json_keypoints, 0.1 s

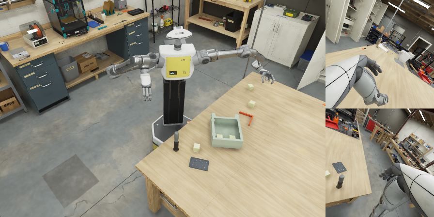R 576 -276 521, 0 0 -100, 100 0 0, 104, tips 9 -10 133, 25 112 135, 7 113 135, -11 113 131. L 120 895 203, 88 -23 -42, -23 -97 5, 65, tips 12 -10 134, 26 -91 135, 7 -91 136, -11 -43 71. Base. Camera 1860 -277 1554, -73 6 -68, 9 100 -1
{"right": {"points": [576.0, -275.5, 641.2, 514.1, -275.8, 521.2, 637.8, -275.8, 521.1], "thumb": [8.8, -9.9, 133.1], "index": [24.9, 112.3, 134.9], "middle": [6.5, 112.7, 135.3], "ring": [-11.4, 113.1, 131.3]}, "left": {"points": [14.6, 922.0, 253.1, 110.3, 853.2, 204.9, 129.9, 936.1, 200.9], "thumb": [11.9, -10.0, 133.9], "index": [25.9, -91.5, 135.5], "middle": [6.8, -91.4, 135.6], "ring": [-10.7, -43.4, 71.1]}, "base": [0.0, 0.0, 0.000]}

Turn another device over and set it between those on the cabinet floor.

{"right": {"points": [576.2, -275.7, 641.1, 514.3, -275.9, 521.1, 638.0, -275.9, 521.0]}, "left": {"points": [33.7, 909.2, 232.6, 141.1, 845.4, 207.9, 153.7, 928.6, 194.7], "thumb": [12.4, -9.7, 133.9], "index": [25.9, -91.1, 135.5], "middle": [6.7, -90.7, 135.6], "ring": [-10.7, -43.5, 70.6]}, "base": [0.0, 0.1, 0.000]}
